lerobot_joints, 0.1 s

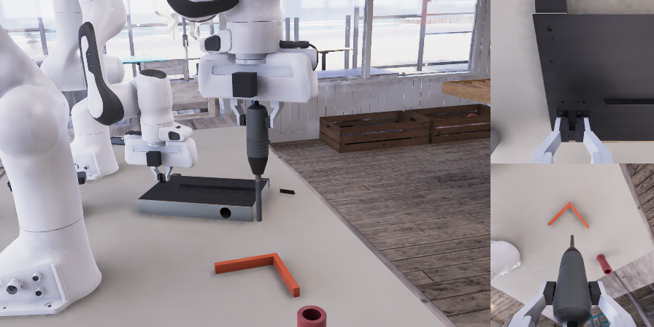R joints 5 -30 -21 148 -12 61 -58, 431 -469 323, 0 0 -100, 78 -63 0, 38. L joints 87 12 -25 154 17 17 -70, 273 12 76, 0 1 -100, 89 -45 0, 7. Camera 260 -1189 486, 19 93 -31, 98 -21 -4
{"right_j1.pos": 5.5, "right_j2.pos": -29.7, "right_j3.pos": -20.7, "right_j4.pos": 147.8, "right_j5.pos": -11.6, "right_j6.pos": 60.9, "right_j7.pos": -58.1, "right_grip.pos": 47, "left_j1.pos": 86.8, "left_j2.pos": 11.5, "left_j3.pos": -24.8, "left_j4.pos": 153.6, "left_j5.pos": 16.6, "left_j6.pos": 16.9, "left_j7.pos": -70.1, "left_grip.pos": 8}

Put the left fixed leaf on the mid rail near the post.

{"right_j1.pos": 5.5, "right_j2.pos": -29.8, "right_j3.pos": -20.6, "right_j4.pos": 147.7, "right_j5.pos": -11.6, "right_j6.pos": 61.1, "right_j7.pos": -58.0, "right_grip.pos": 0, "left_j1.pos": 85.0, "left_j2.pos": 13.9, "left_j3.pos": -22.1, "left_j4.pos": 153.1, "left_j5.pos": 19.6, "left_j6.pos": 15.1, "left_j7.pos": -72.4, "left_grip.pos": 0}
